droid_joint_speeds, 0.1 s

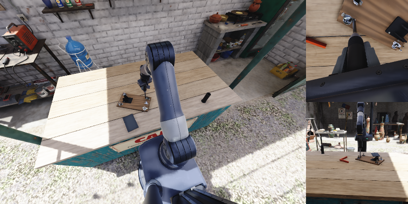R joints 0 53 76 5 39 -21, 619 13 933, 20 6 -98, -29 96 0, 32. Torso joints 590. Base. Camera 10 131 1604, 54 -18 -82, -31 -95 0

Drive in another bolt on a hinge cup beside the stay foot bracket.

[0.00, 0.03, -0.01, 0.00, -0.02, 0.00, 1.00, 0.000, 0.000, 0.000, 0.00]
